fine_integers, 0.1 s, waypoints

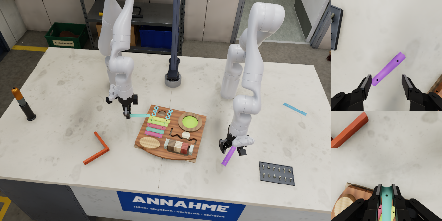R 354 -195 95, 0 -2 -100, -99 -14 0, 21. L 487 319 57, 0 0 -100, 27 -96 0, 64. Camera 1191 87 1103, -65 -7 -75, -11 99 0
35385,-19458,9530,23627,-20513,194,2108,48728,31877,5664,31099,4282,54,6418

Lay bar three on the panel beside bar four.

31500,-14560,9639,21770,-22337,100,1762,48729,31872,5673,31105,4281,60,6419
